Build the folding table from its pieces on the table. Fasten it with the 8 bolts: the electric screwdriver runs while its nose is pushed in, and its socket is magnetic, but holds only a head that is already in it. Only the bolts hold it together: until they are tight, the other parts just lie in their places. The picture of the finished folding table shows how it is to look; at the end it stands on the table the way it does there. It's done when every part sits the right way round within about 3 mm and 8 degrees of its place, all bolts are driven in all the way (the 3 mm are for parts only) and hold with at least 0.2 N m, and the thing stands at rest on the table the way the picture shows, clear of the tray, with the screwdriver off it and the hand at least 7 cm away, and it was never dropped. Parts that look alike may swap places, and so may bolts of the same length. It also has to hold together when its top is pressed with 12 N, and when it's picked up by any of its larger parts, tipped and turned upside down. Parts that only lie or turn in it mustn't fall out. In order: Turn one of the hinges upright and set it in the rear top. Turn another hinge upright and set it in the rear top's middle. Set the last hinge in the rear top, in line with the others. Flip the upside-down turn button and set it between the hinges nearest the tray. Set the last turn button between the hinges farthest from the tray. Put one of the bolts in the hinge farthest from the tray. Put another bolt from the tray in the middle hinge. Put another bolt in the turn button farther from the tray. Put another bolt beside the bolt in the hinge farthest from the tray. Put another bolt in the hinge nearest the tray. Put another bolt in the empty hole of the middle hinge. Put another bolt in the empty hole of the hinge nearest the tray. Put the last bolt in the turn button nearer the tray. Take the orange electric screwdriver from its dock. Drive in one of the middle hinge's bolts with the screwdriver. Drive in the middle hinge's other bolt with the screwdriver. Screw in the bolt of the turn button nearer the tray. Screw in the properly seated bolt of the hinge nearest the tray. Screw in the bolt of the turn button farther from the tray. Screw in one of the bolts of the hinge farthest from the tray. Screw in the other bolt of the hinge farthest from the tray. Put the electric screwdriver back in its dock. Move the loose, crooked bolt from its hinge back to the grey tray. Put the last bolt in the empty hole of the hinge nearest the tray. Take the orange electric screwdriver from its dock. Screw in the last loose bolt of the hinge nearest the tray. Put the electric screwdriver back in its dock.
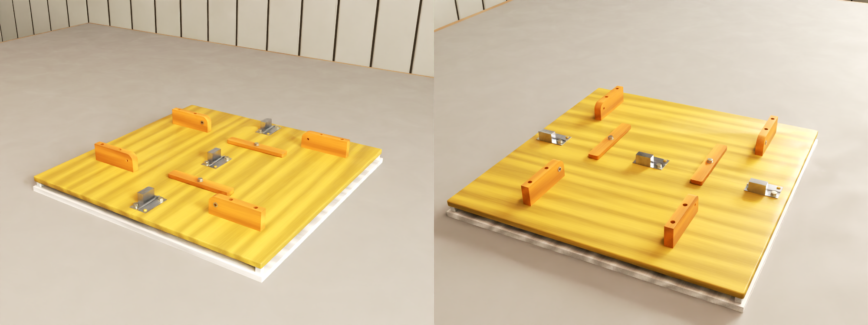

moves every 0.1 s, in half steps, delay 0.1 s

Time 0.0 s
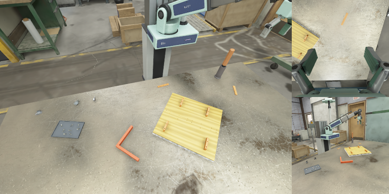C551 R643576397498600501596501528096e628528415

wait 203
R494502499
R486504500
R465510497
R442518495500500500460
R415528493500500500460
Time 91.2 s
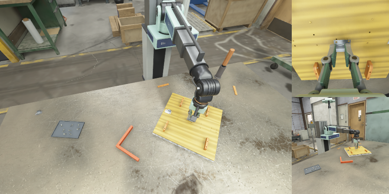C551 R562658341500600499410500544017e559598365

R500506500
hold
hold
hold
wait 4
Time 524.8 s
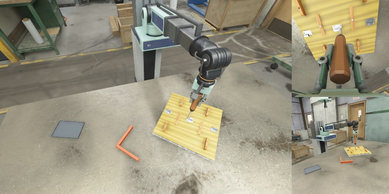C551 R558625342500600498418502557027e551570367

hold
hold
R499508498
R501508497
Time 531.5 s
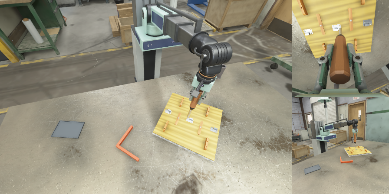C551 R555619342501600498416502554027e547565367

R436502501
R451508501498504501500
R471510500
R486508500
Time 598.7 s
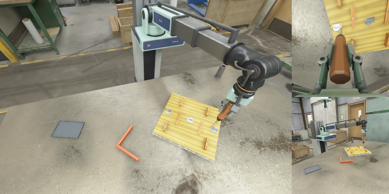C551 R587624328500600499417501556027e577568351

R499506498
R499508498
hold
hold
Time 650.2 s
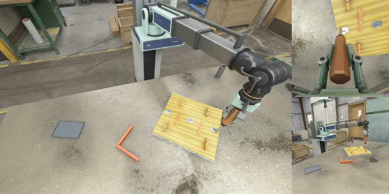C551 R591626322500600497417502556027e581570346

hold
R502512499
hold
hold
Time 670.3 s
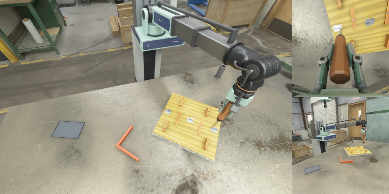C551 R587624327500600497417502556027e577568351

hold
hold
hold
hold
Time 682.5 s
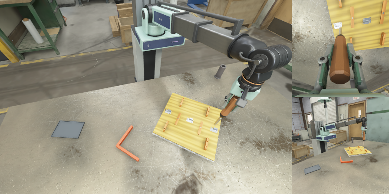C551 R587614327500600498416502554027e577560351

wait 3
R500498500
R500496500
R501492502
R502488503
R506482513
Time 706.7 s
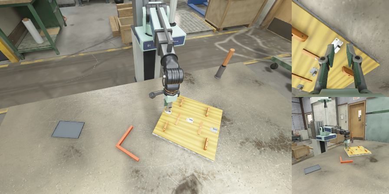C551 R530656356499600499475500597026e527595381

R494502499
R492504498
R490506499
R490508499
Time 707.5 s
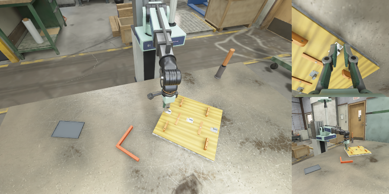C551 R527657356499600499475500597014e525597381

R500502500
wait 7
R500500500500500500497
R500502500
R500504500
R500506500
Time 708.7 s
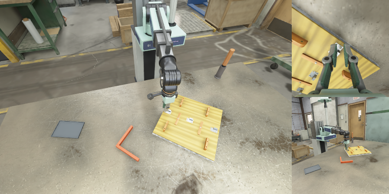C551 R527658356499600499475500597014e525597381

R500508500
R500510500
R500510500
R500508500
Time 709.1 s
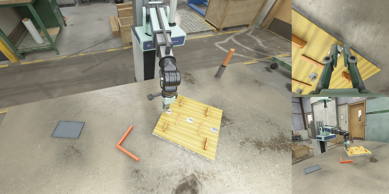C551 R527659356499600499475500597011e525598381

R500508500
R500506500
R500506500
R500504500
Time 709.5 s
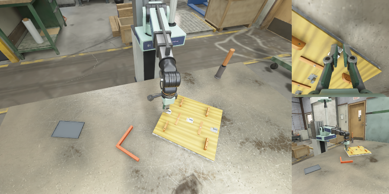C551 R527660356499600499475500597011e525599381

R500504500
R500504500
R500504500
hold
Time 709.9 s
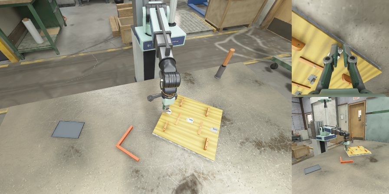C551 R527661356499600499475500597011e525600381

R500504500
hold
hold
R500500500
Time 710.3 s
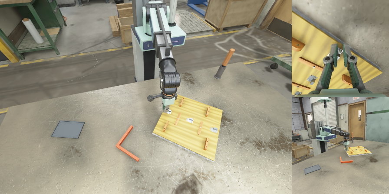C551 R527661356499600499475501597011e525600381

hold
hold
hold
hold
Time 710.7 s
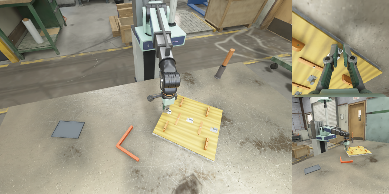C551 R527661356499600499475501597011e525600381

hold
R500500500500500500497
R500500500500500500505
hold
R500500500500500500508
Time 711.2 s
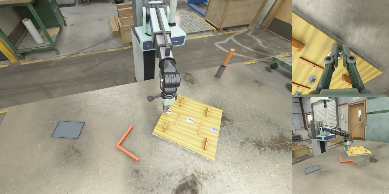C551 R527661356499600499475501597007e525600381

hold
hold
hold
hold
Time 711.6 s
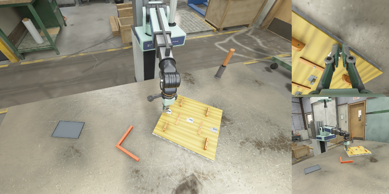C551 R527661356499600499476501597007e525600381

hold
hold
hold
hold
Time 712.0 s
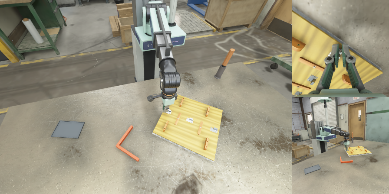C551 R527661356499600499476501597007e525600381

hold
hold
R501500502499500503500
R501498502496500512500
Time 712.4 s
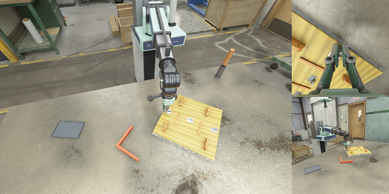C551 R527661356499600499476501597007e525600381

R503496501492500522500
R503496501492500524500
R503496501492500522500
R501496502495500518500
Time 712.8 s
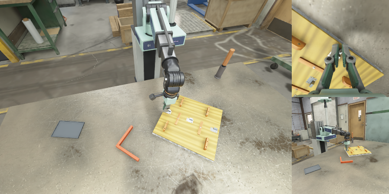C551 R528661356489599496475502597007e531600383

R500498500497500514500
R500496500497500514500
R503496501495500515500
R503496501494500513500
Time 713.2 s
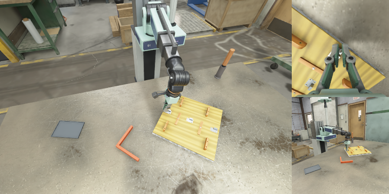C551 R528660356480598493475502597007e535600385

R501496502496500512500
R501496502496500512500
R503496501495500518500
R504496500494500520500
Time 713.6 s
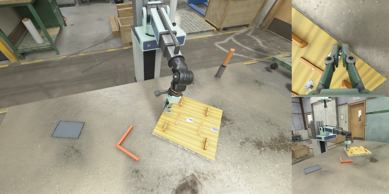C551 R528660356473596491475502597007e539601386

R504496500492500524500
R506496501492500524500
R507494503491500527500
R504492502491500527500
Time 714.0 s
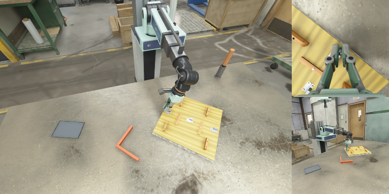C551 R528659356461591487475503597007e545602388

R506490501494500523500
R503490501495500515500
R503490501499500506500
R500490500501500494500
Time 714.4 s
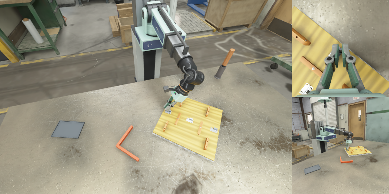C551 R529658356451585484475504597007e550603390

R500492500506500480500
R500490500511500462500
R500488500517500446500
R500486500521500436500
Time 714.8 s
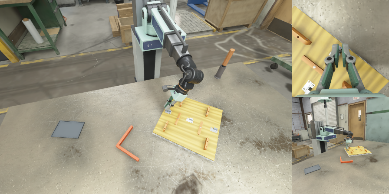C551 R529656356461591487475503597007e543599387

R501484497521500436500
R501486497517500449500
R501488497512500464500
R500492500506500480500
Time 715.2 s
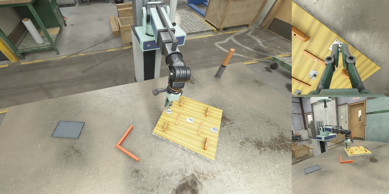C551 R530654356493600498476501597007e529594382

hold
hold
hold
hold
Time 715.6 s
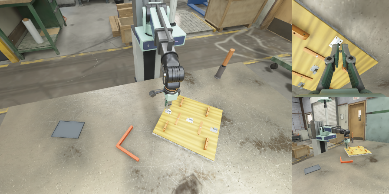C551 R530653356499600499476500597007e527593382

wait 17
R500496500
R500490500
R500484500
R494478499
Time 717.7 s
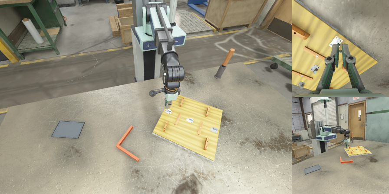C551 R530652356499600499476500597007e527592382

R486474497499502498500
R466474496499506498500
R442476492498510497500
R416482488498514494500
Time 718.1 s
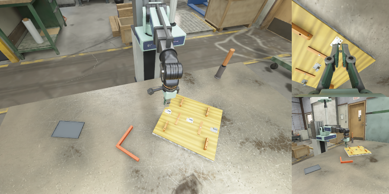C551 R525648356500600499478501598007e523589381

R392488484497518492500
R375494480496520493500
R367500479496522493500
R363502476496522493500
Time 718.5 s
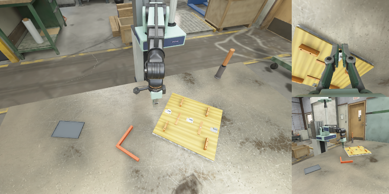C551 R507646353504600497489504599007e506588380

R362504478497522492500
R363504476497524492500
R363506476497524492500
R363508476497524492500
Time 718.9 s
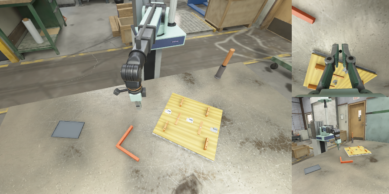C551 R485647349508599494502505600007e485589377

R363510479497522492500
R363510479497522492500
R362510478497522492500
R362510478497522492500
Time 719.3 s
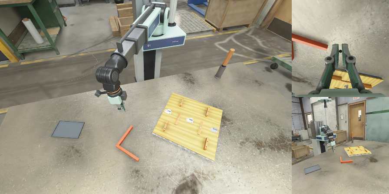C551 R463648345512599492514506599007e464590374

R362510478499522491500
R363512476499522491500
R363512476499522491500
R363514476499522491500
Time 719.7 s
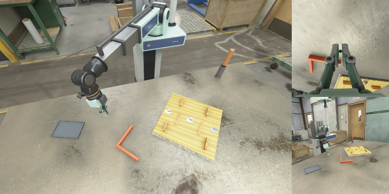C551 R440650341517598489527506596007e442592370

R363514479499522491500
R363516479499522491500
R363518479501522490500
R365520480501522490500
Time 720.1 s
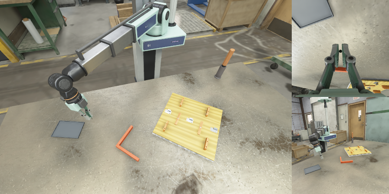C551 R418653338520597487539504592007e420595367

R368522480501522490500
R384526482499520491500
R403530486500516493500
R431532490500512496500
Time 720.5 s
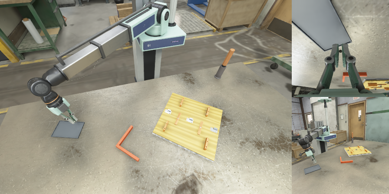C551 R399657335524596484549502587007e400599364

R458532494
R479526497
R493520500
R498514501
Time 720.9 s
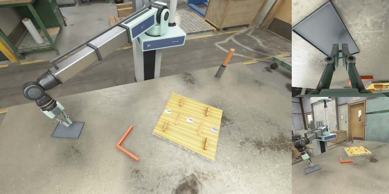C551 R394661334525596484551501586007e395603363

R500508500
hold
hold
hold
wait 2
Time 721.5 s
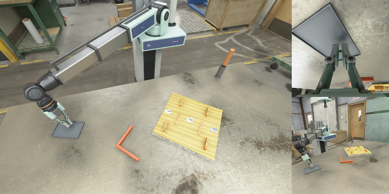C551 R394662334525596484551502586007e395604363

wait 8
R502500499501500497500
hold
R502504499
R502510499500500500500
R500512500
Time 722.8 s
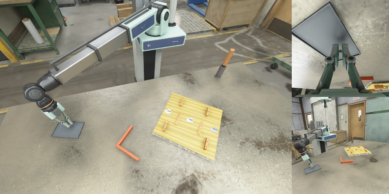C551 R394663334526595484551501586007e395605363

R500510500
hold
R500504500
hold
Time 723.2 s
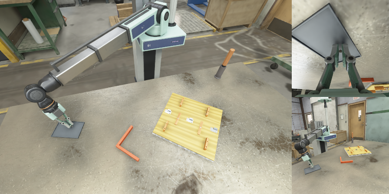C551 R394664334525595484551501586007e395606363

hold
R500502500
R500504500
hold
hold
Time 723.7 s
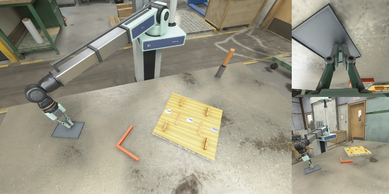C551 R394664334525595484551501586007e395607363

R502502499
R502504499
hold
R500504500
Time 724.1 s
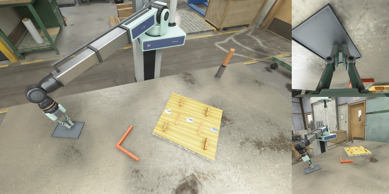C551 R394665334525595484551501586007e395607363

R500500500
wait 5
R500500500500500500515
R500500500500500500505
hold
hold
hold
